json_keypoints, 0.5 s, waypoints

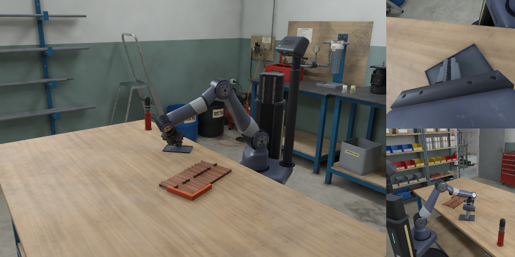R 302 -355 19, -69 -5 -72, -6 100 -1, 6. Base. Camera 1806 550 660, -84 -46 -30, -48 88 0
{"arm": {"points": [385.4, -349.2, 105.4, 303.0, -368.0, 19.3, 301.4, -341.9, 19.1]}, "base": [0.0, 0.0, 0.000]}

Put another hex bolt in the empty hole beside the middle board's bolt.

{"arm": {"points": [403.7, -340.3, 162.8, 331.7, -350.5, 66.6, 328.0, -327.2, 69.9]}}
